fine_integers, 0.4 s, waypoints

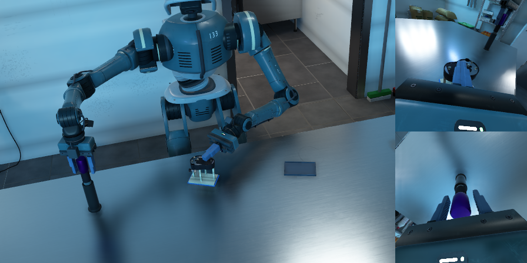R 539 -494 173, 0 0 -100, 34 94 0, 55. L 492 -72 95, 56 -80 -19, -82 -57 0, 0. Base. Camera 1921 -257 1130, -84 10 -54, 18 98 -10
53923,-49420,17348,-5419,-30895,-49,5457,49246,-7218,9470,18255,-9491,14983,0,0,0,0

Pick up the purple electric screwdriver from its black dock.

53904,-49410,17004,-5532,-30952,59,5757,49239,-7177,8993,18379,-9533,14875,0,3,16,0
